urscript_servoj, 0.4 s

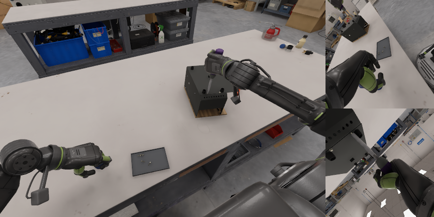R joints -2 74 5 118 17 -47 -38, 518 -509 289, 61 -79 -10, 74 61 -28, 0, tips 34 64 103, 20 39 66, 6 37 67, -9 32 64, -23 34 64. L joints 36 37 -44 116 73 -77 -29, 374 67 93, 0 -4 -100, -9 100 -4, 6, tips 18 -32 106, 18 -62 108, 6 -43 74, -10 -40 66, -21 -39 60. Torso joints 397. Base. Head -26 46. Camera 94 -37 607, 62 -31 -72, -44 -90 0
servoj([-0.0422, 1.2859, 0.0954, 2.0533, 0.2937, -0.8252, -0.6587]) # right
rq_move(255) # right
set_thumb([0.034, 0.064, 0.103]) # right
set_index([0.020, 0.039, 0.066]) # right
set_middle([0.006, 0.037, 0.067]) # right
set_ring([-0.009, 0.032, 0.064]) # right
set_little([-0.023, 0.034, 0.064]) # right
servoj([0.6198, 0.6385, -0.7638, 2.0202, 1.2757, -1.3423, -0.5039]) # left
rq_move(240) # left
set_thumb([0.018, -0.032, 0.106]) # left
set_index([0.018, -0.062, 0.108]) # left
set_middle([0.006, -0.043, 0.074]) # left
set_ring([-0.010, -0.040, 0.066]) # left
set_little([-0.021, -0.039, 0.060]) # left
set_torso([0.397])
set_base([0.000, 0.000, 0.0000])
set_head([-0.4583, 0.8017])

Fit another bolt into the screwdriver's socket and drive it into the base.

servoj([-0.0338, 1.2792, 0.0774, 2.0392, 0.2874, -0.8138, -0.6621]) # right
set_thumb([0.034, 0.065, 0.102]) # right
set_index([0.021, 0.046, 0.057]) # right
set_middle([0.005, 0.046, 0.057]) # right
set_ring([-0.010, 0.043, 0.051]) # right
set_little([-0.023, 0.041, 0.044]) # right
servoj([0.6206, 0.6378, -0.7641, 2.0194, 1.2757, -1.3428, -0.5036]) # left
set_thumb([0.018, -0.033, 0.106]) # left
set_index([0.018, -0.062, 0.107]) # left
set_ring([-0.010, -0.041, 0.065]) # left
set_base([0.000, 0.000, 0.0001])
set_head([-0.4557, 0.8024])
